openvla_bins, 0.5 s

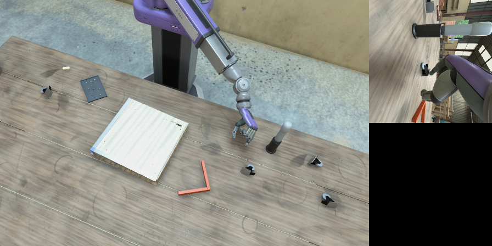R 244 73 1198, -47 85 22, 76 52 -39, 26, tips 15 17 122, 15 78 123, 6 37 86, -9 32 78, -19 32 70. Base. Camera 1107, 5 -53 -85

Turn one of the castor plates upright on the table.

148 158 112 124 131 129 70 128 128 128 128 128 128 128 128 128 128 128 128 128 128 128 128 128 128
